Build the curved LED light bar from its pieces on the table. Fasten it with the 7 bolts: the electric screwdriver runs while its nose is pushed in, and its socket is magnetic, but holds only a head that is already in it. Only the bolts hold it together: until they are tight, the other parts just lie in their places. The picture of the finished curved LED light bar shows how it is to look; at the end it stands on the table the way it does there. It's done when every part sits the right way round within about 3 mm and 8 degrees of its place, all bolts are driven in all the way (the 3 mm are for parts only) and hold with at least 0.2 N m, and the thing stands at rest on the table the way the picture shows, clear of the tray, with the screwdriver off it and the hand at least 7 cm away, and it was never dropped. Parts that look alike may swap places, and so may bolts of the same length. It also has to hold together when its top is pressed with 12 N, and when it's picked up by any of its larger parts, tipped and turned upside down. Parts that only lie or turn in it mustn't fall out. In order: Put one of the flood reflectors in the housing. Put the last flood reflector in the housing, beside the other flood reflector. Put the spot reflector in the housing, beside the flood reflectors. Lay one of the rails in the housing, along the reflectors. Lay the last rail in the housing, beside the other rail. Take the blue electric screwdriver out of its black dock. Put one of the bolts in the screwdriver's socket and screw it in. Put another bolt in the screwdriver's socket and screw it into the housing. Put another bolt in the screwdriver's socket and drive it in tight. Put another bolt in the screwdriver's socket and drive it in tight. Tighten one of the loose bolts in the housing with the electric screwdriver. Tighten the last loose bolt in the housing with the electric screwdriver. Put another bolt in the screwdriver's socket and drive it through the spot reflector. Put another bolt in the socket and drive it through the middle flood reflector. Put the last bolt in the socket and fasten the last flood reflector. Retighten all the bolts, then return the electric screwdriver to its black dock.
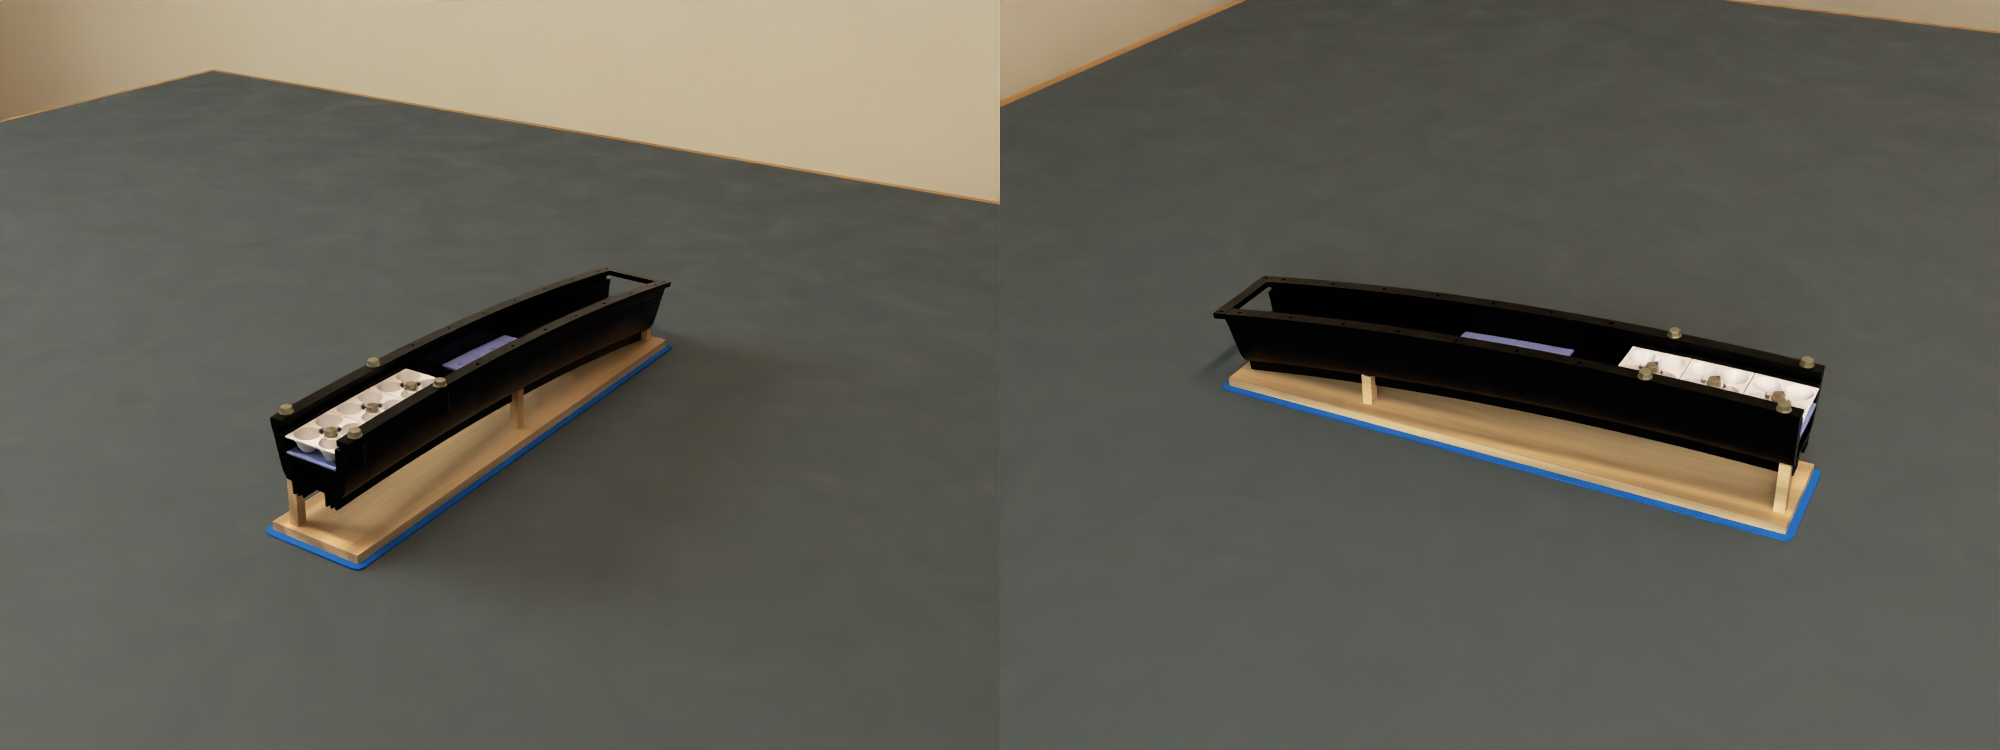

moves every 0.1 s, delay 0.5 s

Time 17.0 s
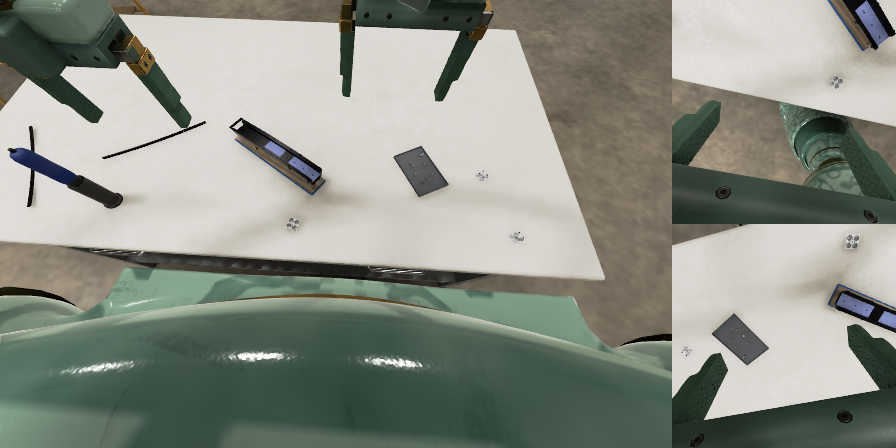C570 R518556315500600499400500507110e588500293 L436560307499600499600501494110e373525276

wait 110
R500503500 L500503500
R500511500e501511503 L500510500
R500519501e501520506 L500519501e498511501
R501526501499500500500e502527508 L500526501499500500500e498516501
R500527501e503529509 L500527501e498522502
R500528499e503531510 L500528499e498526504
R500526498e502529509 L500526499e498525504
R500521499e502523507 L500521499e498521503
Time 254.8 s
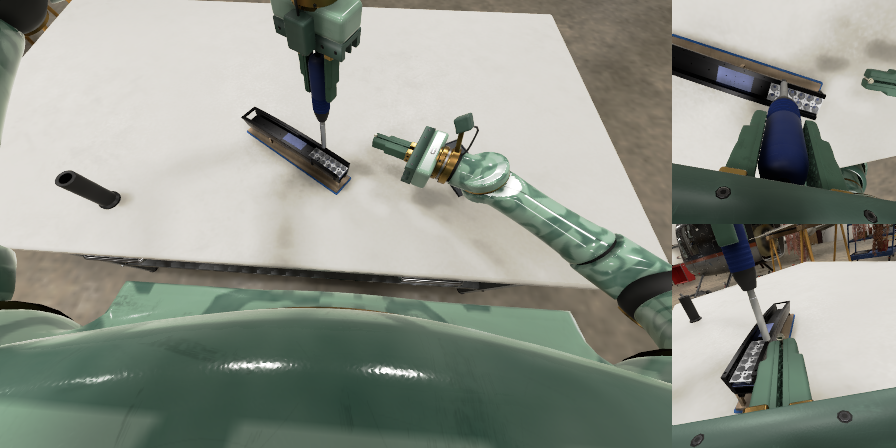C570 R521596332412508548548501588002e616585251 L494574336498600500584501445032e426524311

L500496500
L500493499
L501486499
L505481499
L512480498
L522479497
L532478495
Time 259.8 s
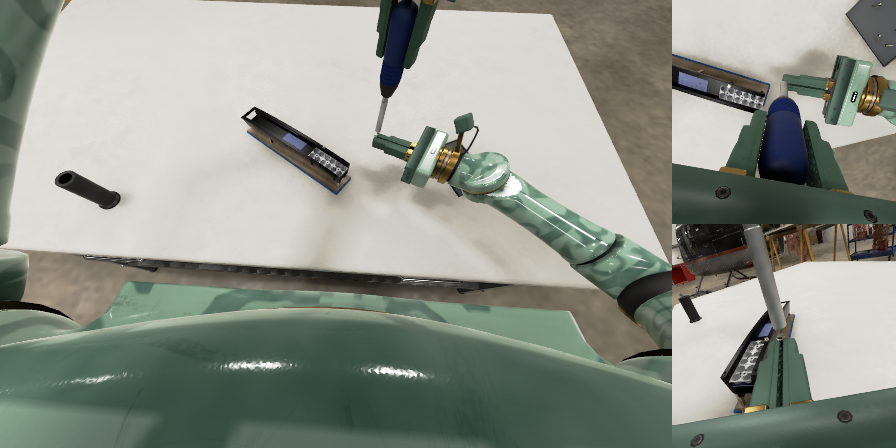C570 R521596332412508548548501588002e616585251 L521557332499600499584501445032e453511308

R500498500501500501500 L500503499
L500504499
R500497499 L500506499
L499506499
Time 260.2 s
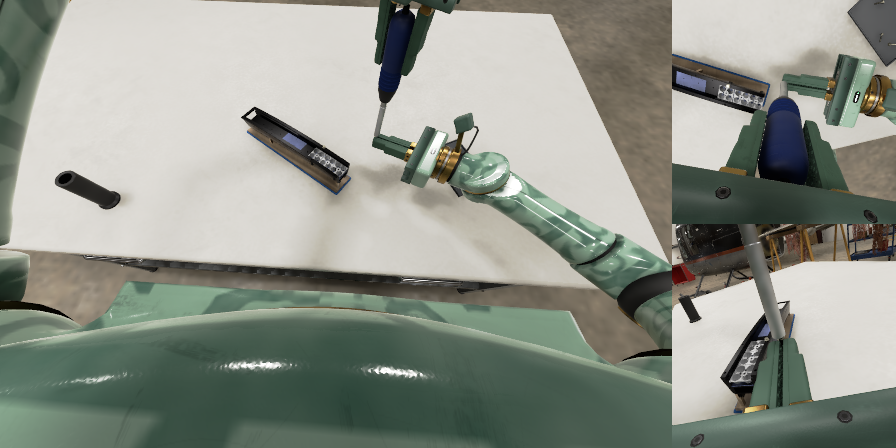C570 R521596332413508548548501588002e616585251 L521559332499600499584501445032e453512308

L500505500
L500503499
hold
hold
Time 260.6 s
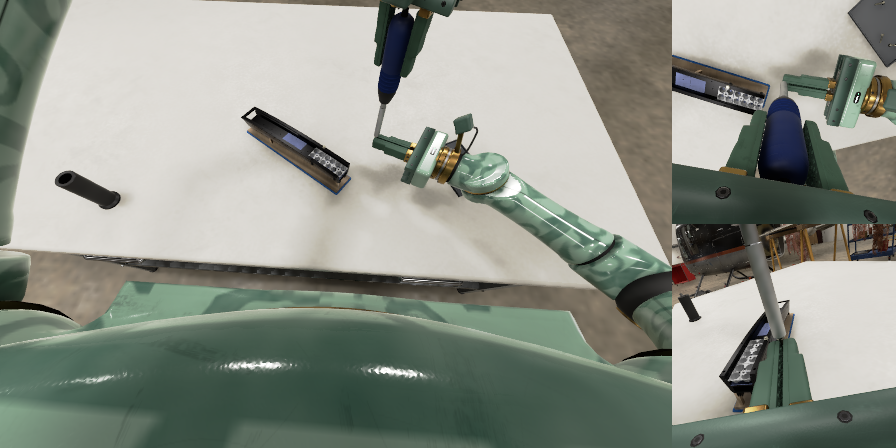C570 R521596332412508548548501588002e615585251 L521560332499600500584501445032e453513308

L500502498
hold
hold
L500500499
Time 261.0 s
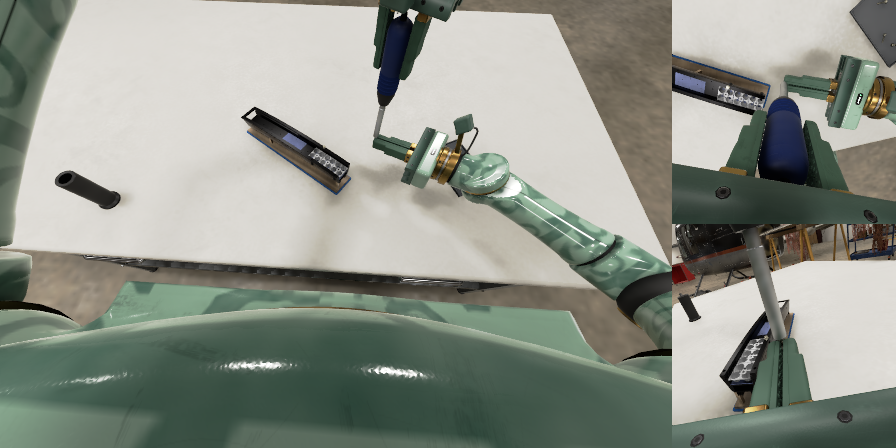C570 R521596332413507548548501588001e615585250 L521560332498600500584501445032e453513308

L500498499
L500498499
L500498499
R500499499500500500500
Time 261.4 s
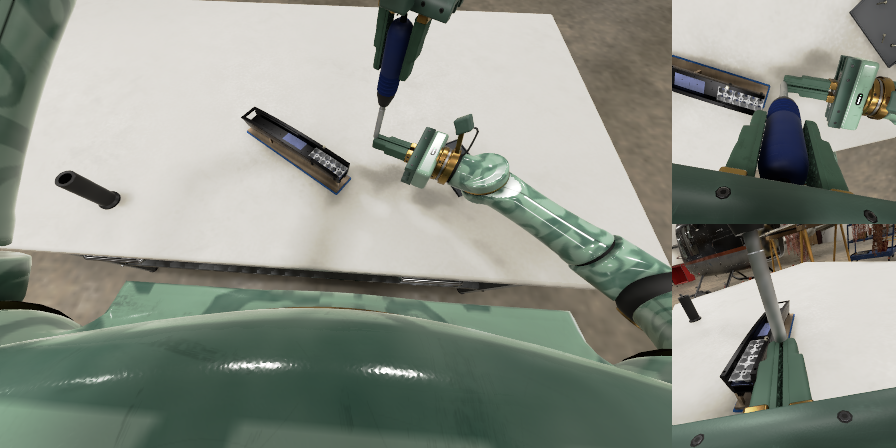C570 R521596332413507548548501588002e615585250 L521561331499600500584501445032e453513308

L500499499
hold
R499499500
hold
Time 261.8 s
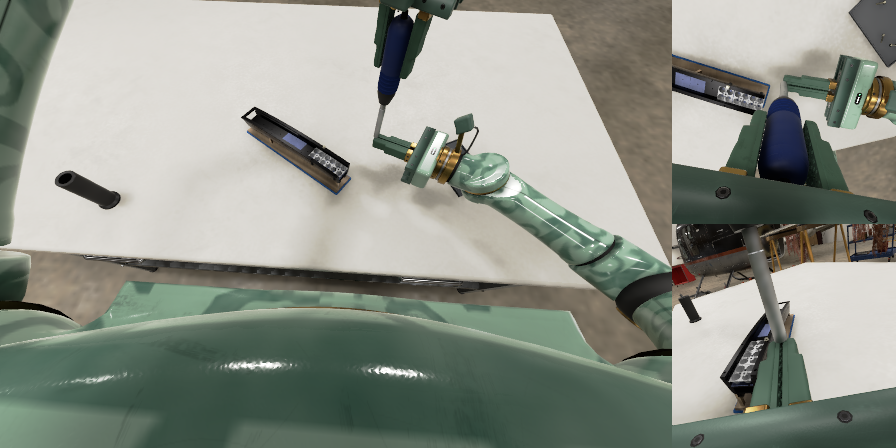C570 R521596332412507548548501588001e615585250 L521560332499600500584501445032e453512308

hold
hold
hold
hold
hold
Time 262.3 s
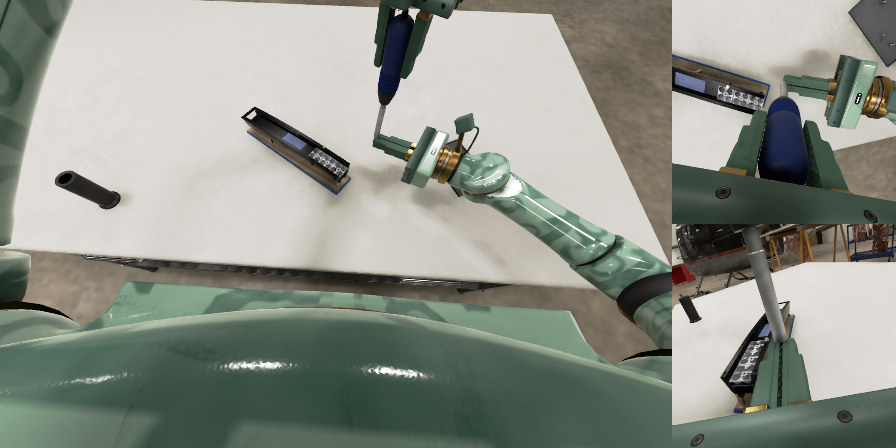C570 R521596332412507548548501588001e616585251 L521560332498600500584501445032e453512308

hold
hold
hold
hold
R500499499
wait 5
R500500500500500500514
R500500500500500500509
hold
R499499499
R500499498 L500497499
R504500497 L499495499
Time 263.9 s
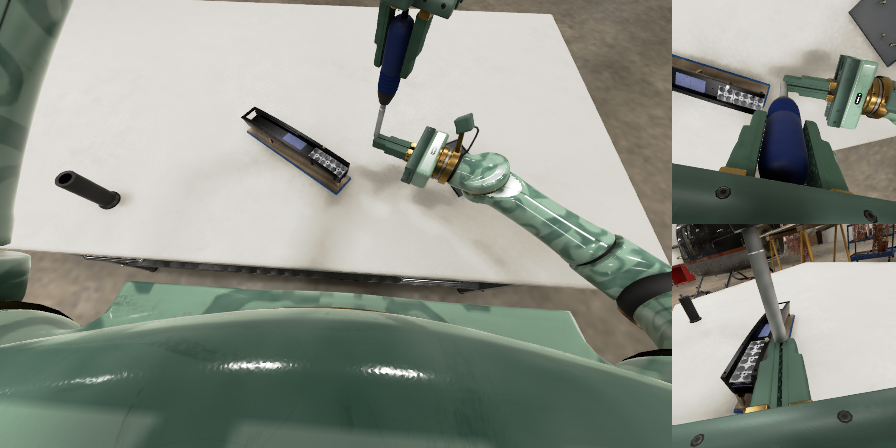C570 R521596332412507548548501588002e616585250 L521560331498600500584501445032e453512308

R509501496499500498500 L497494499
R517503494497500494500 L490494499e490501502
R525505493495499488500 L481496498
R536512493490499479500e532441509 L470502497
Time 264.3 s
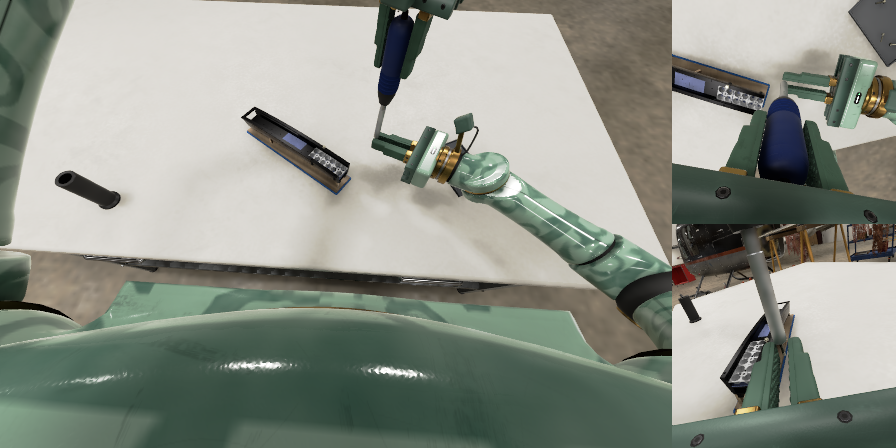C570 R521596332412507548548501588010e616585250 L521559331499600499584501445032e453512308

R545516494486499471500 L461508496
R554519494483499464500e520440509 L452513494
R560522494480499459500 L450517494
R563521493479499457500 L454517495
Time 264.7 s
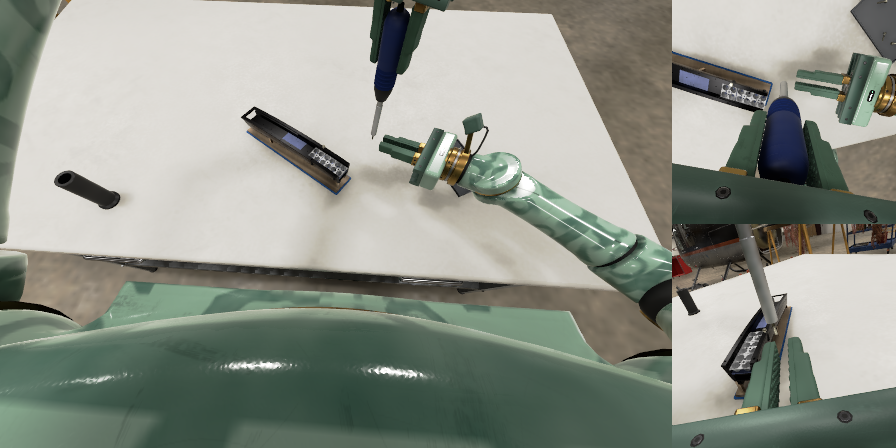C570 R527597330413517547548500588010e622577250 L517558331499600500584501445032e448512309

R564518492479498457500 L462515496
R562516493479498459500 L474511497
R555514495481498463500 L485508497
R544512496484498470500
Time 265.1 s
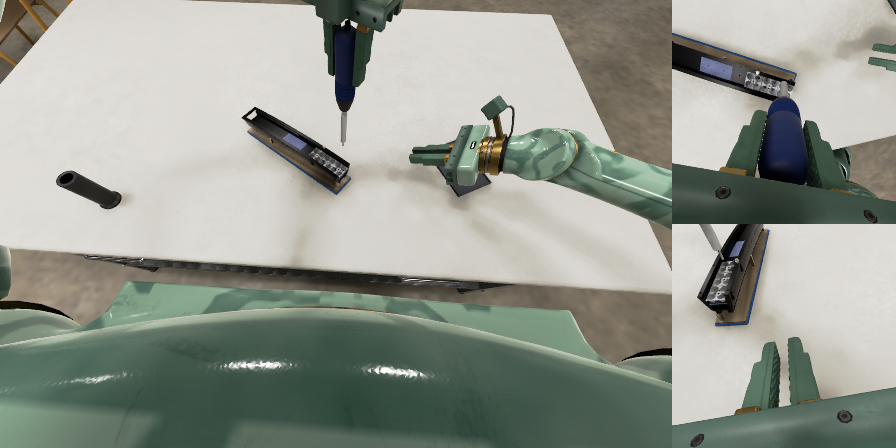C570 R548606327433564536546498589010e631554254 L499564330499600500584501445032e429516310

R531509496488498478500 L498500499
R516505497493499488500
hold
hold
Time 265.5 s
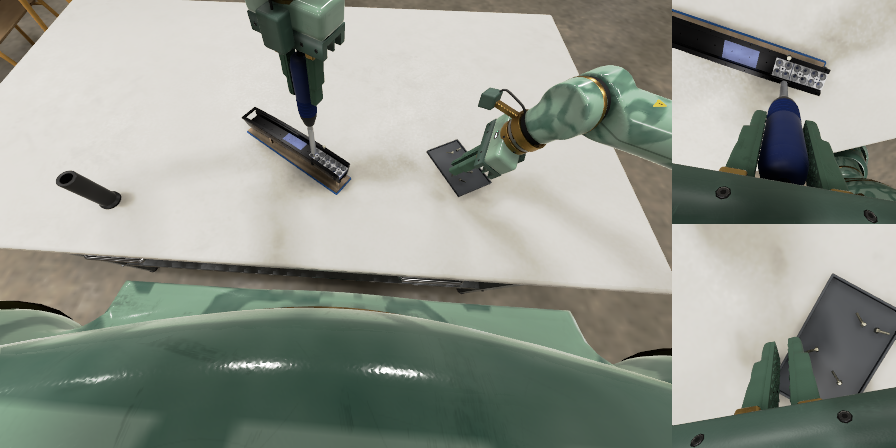C570 R576614325484598509542499591010e629546262 L487570328499600499584501445032e418519308

hold
hold
hold
hold
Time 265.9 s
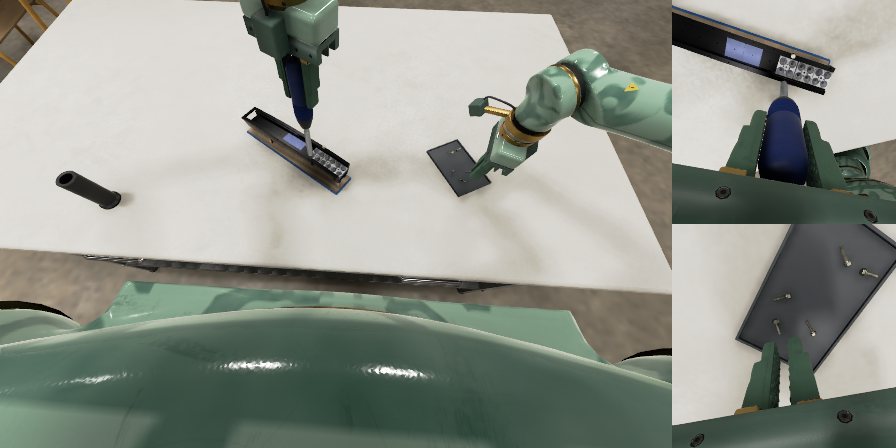C570 R582616324499600500541500591010e626544268 L487570328499600499584501445032e417520308

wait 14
L501500499
L501501499
L501501499
L500501499
L500501499
L499501499
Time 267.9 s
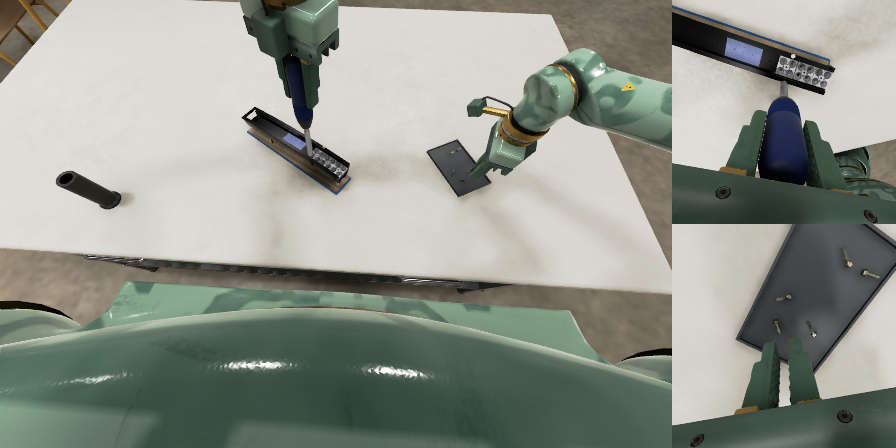C570 R582616324499600500541500591010e626544268 L487570328499600499584501445032e417520308

L500501499
L500501499
L500501499
L500501499
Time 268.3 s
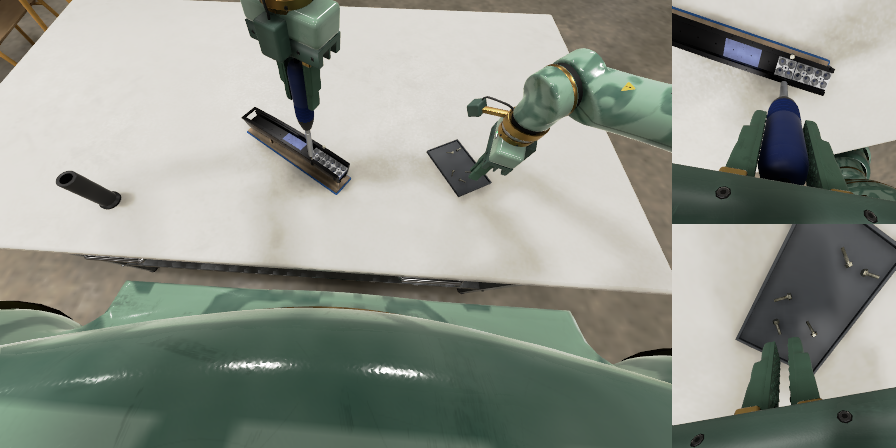C570 R582616324499600500541500591010e626544268 L487571328499600499584501445032e417520308

L500501500
L500501500
L500502499
L500502499
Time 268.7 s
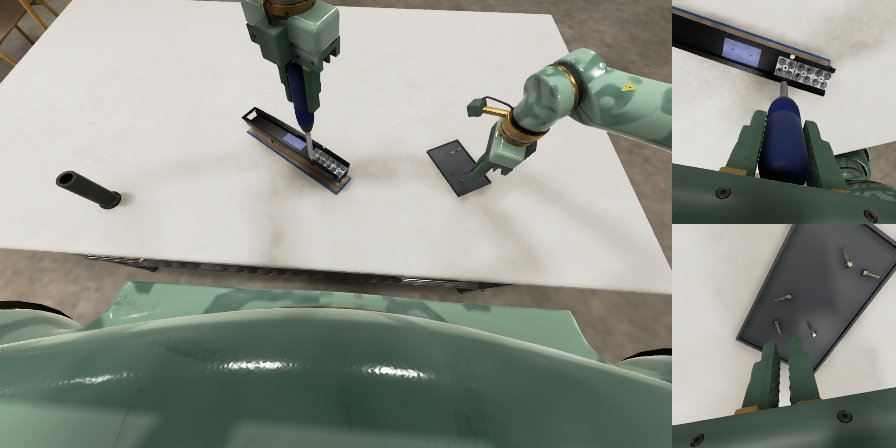C570 R582616324499600500541500591010e626544268 L487572328499600499584501445032e417521308

L500498500
hold
L500498499
hold
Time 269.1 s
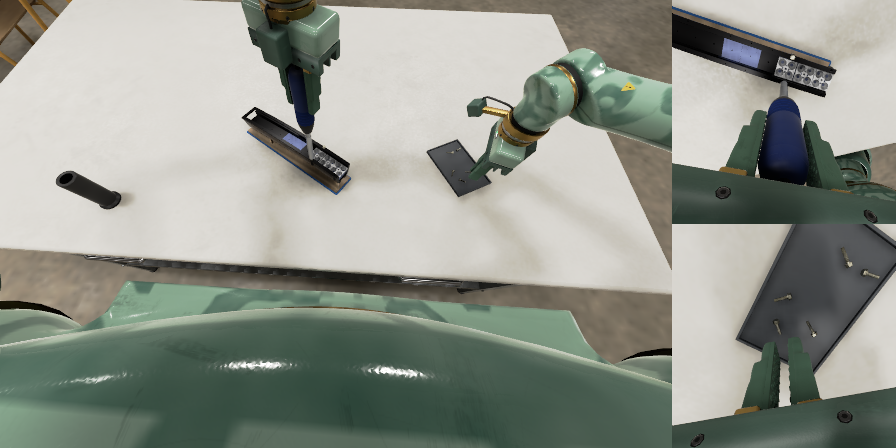C570 R582616324499600500541500591010e626544268 L487573328499600499584501445032e417522308

hold
hold
hold
hold
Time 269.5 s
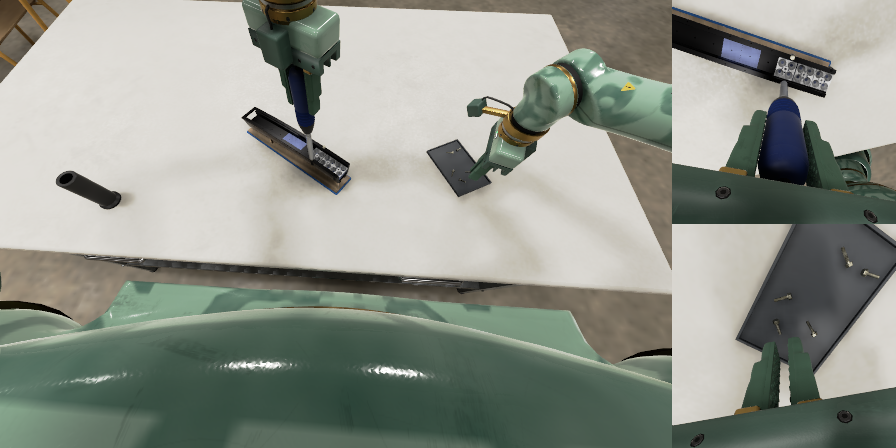C570 R582616324499600500541501591010e626544268 L487573328499600499584501445032e417522308

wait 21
R500500499
R499502499
R498505499500499500500 L500500499
R498508500500498500500 L500501499
R498510499500498500500 L500502499
R498511499500498500500 L500503499
R498510499
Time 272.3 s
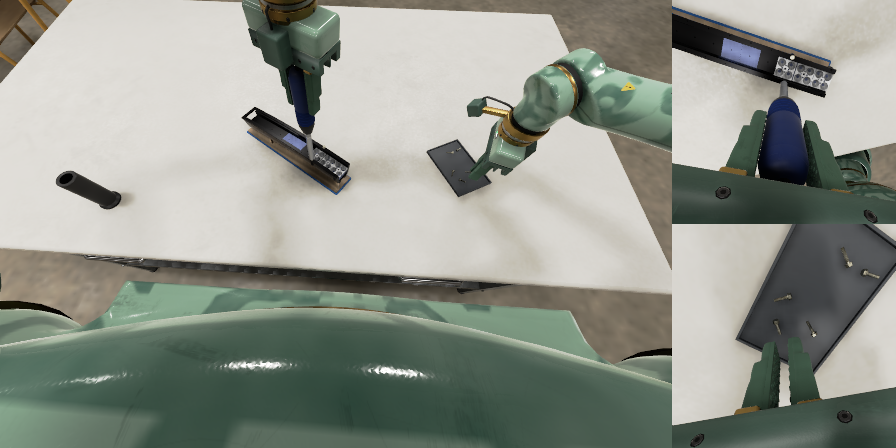C570 R582616324499600500541500591010e626545268 L487573328499600499584501445032e417522308

R499507499 L500503500
R499505499
hold
R500501500
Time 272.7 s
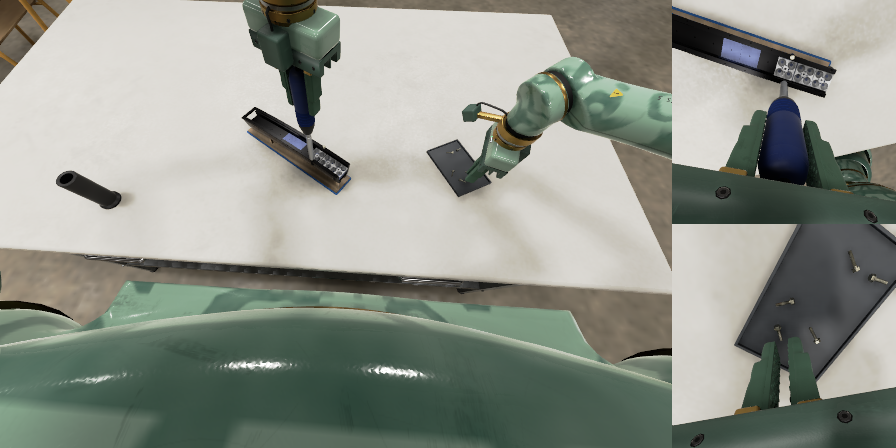C570 R581620324499600500539501592010e625547269 L487573328499600500584501445032e417522308

R500500500500499500497
hold
R500499500 L500503499
R500499500500500500495
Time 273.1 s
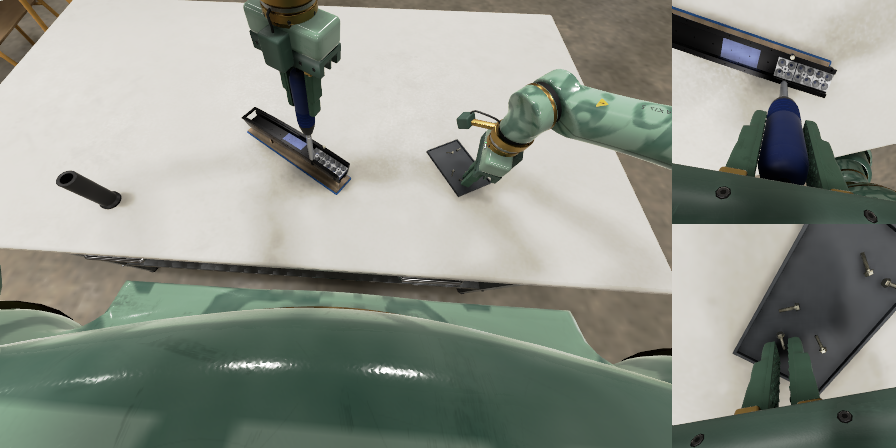C570 R580623324499600500538501592010e625548269 L487574328498600499584501445032e418522308

hold
hold
hold
hold
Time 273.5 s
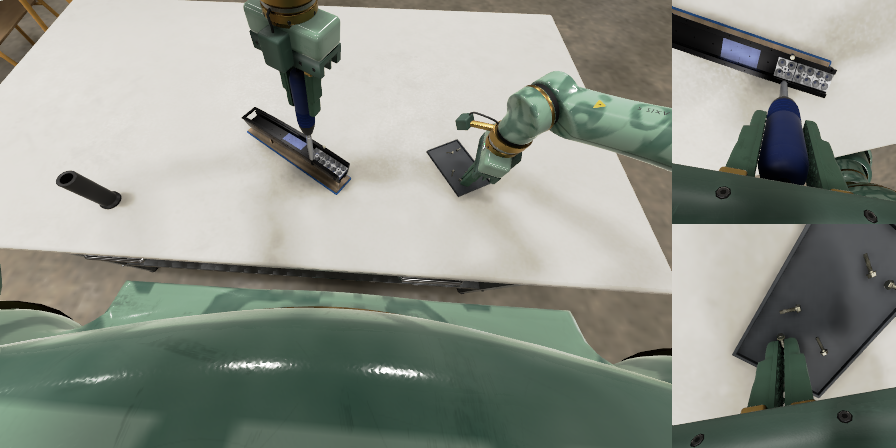C570 R580623324499600500537501593003e625548269 L487574328498600499584501445032e418522308

hold
hold
hold
hold
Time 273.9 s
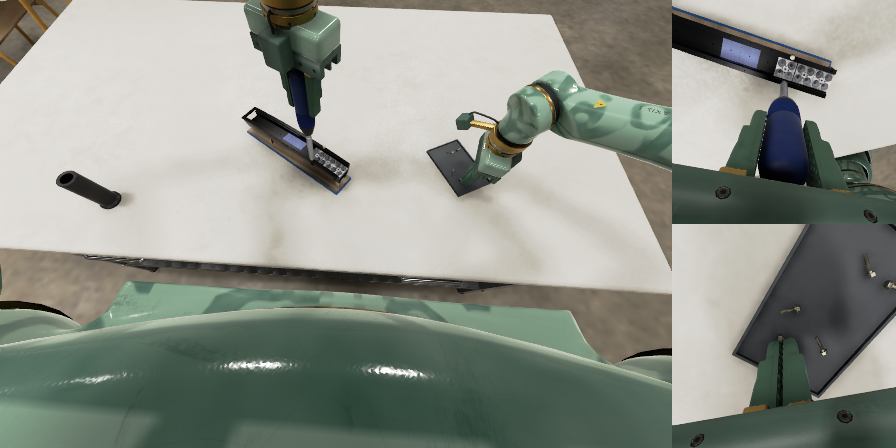C570 R580623324499600500537501593002e625548269 L487574328498600500584501445032e418522308

hold
R500498500
R500495500
R498491500501500501500
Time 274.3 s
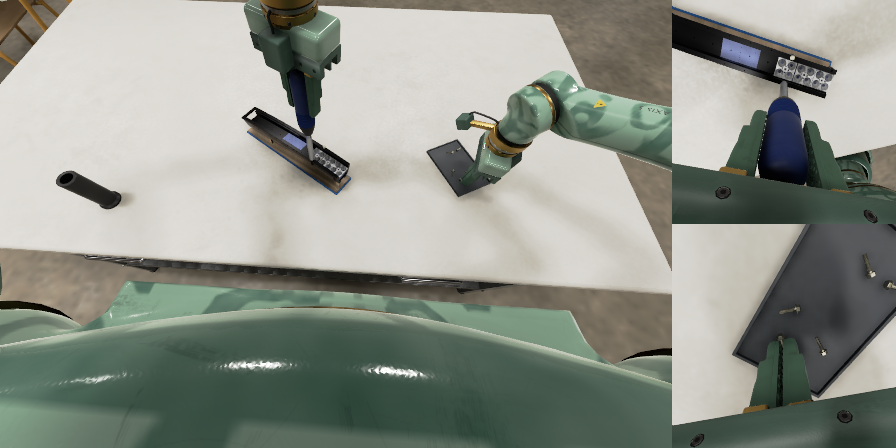C570 R580623324499600500537501593002e625548269 L487574328498600500584501445032e418522308

R494488501503501504500
R484486502506501510500
R473485504509502517500
R459484507513502525500
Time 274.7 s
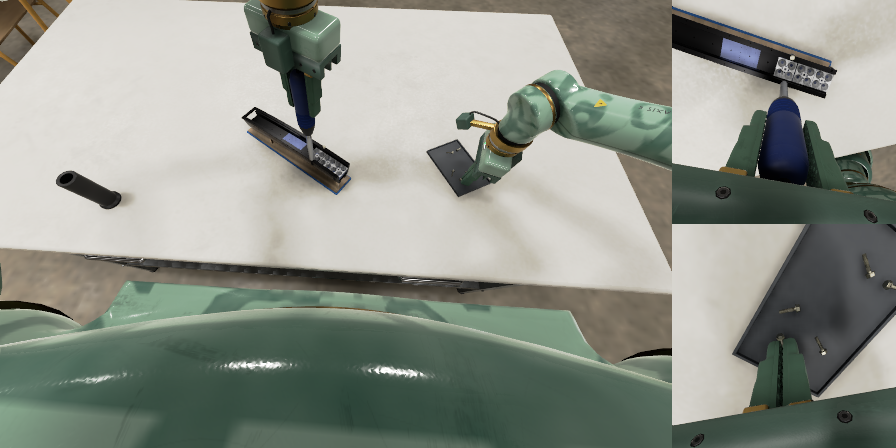C570 R581622324499600500537501593002e625547269 L487574328498600500584501445032e417522308

R448482509516502532500
R441480509518503537500
R438478509519503539500
R438476509519502540500
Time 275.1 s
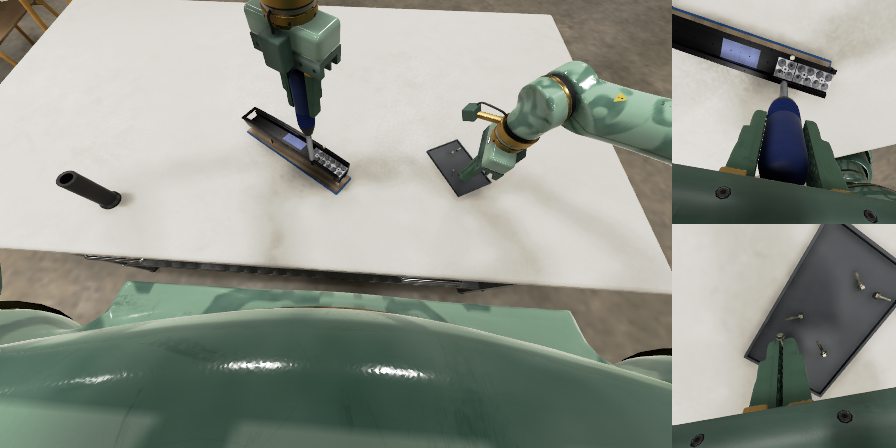C570 R574616325486599508539498592002e627547266 L487574328498600500584501445032e418522308

R440475508519502540500
R445476507518502538500
R452479506516502534500
R462483505513502528500
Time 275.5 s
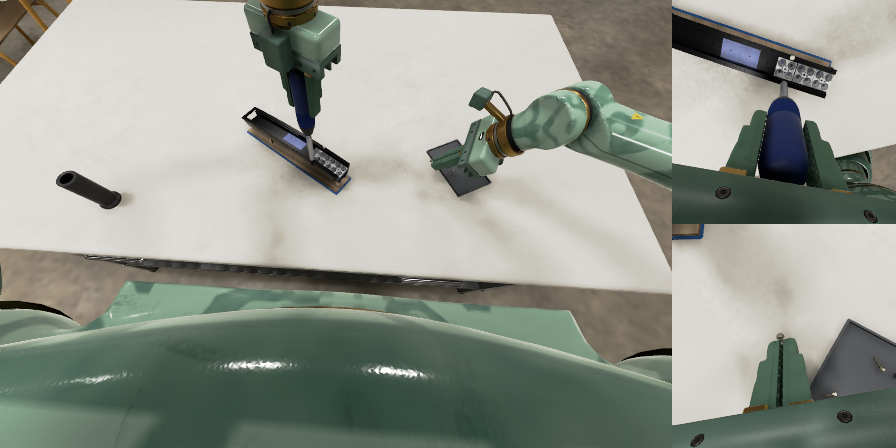C570 R551609329443576531544497590002e629555258 L487574328498600500584501445032e417522308

R474488504509502521500
R486493502505501512500
R495497500502501505500
L500503500
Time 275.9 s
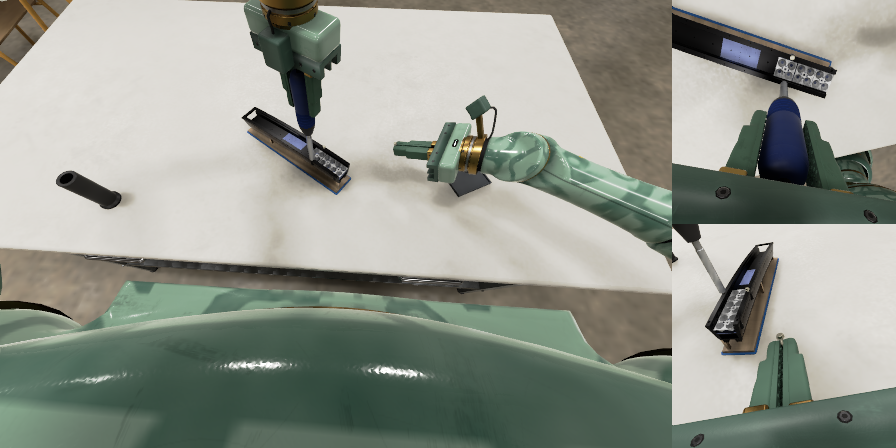C570 R528599332415528545546499589002e624572255 L487574328498600500584501445032e417522308

hold
hold
hold
hold
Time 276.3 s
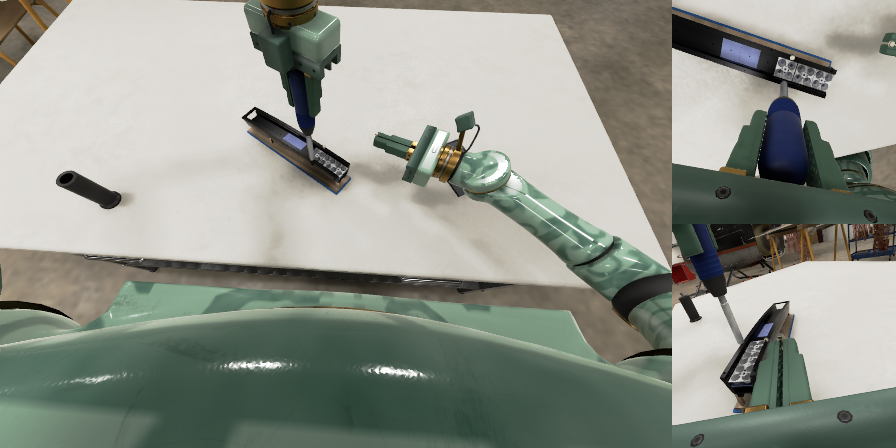C570 R521595333412507548548501588002e614587250 L487574328498600500584501445032e418522308

R500500500
hold
hold
hold
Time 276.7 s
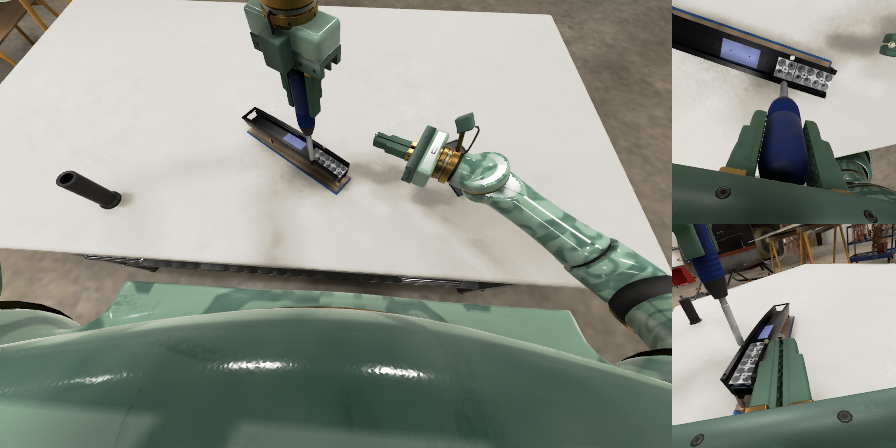C570 R521595333413507548548501588002e614587250 L487574328498600499584501445032e418522308

hold
hold
hold
hold
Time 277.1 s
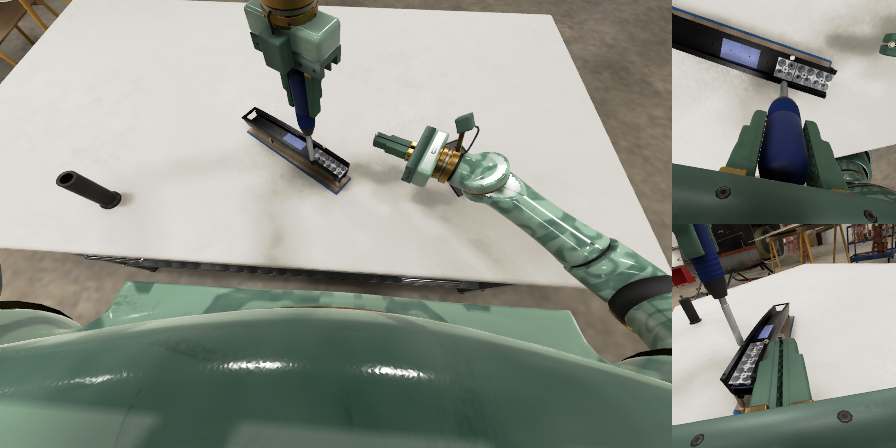C570 R521596333413507548548501588002e614587250 L487574328498600499584501445032e418522308

hold
hold
hold
hold
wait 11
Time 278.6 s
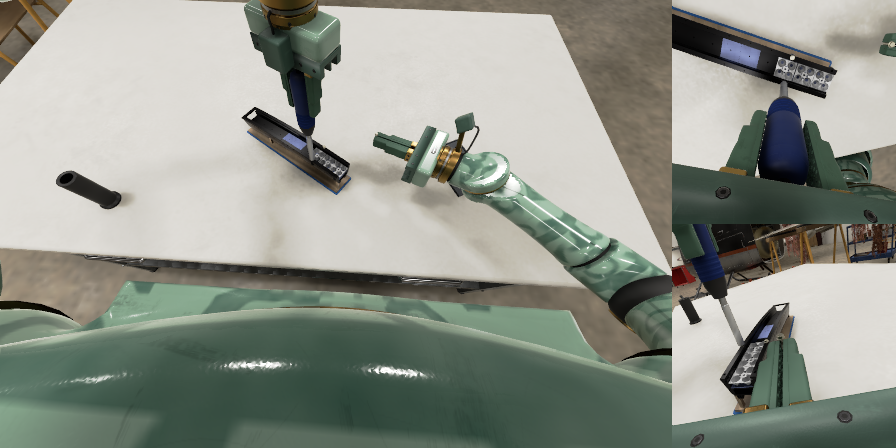C570 R521596333413507548548501588002e614587250 L487574328498600499584501445032e418522308

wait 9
L499500500
L499498500
L500496500
L501491500
L502485500
L507482500
L514482501
L525481504
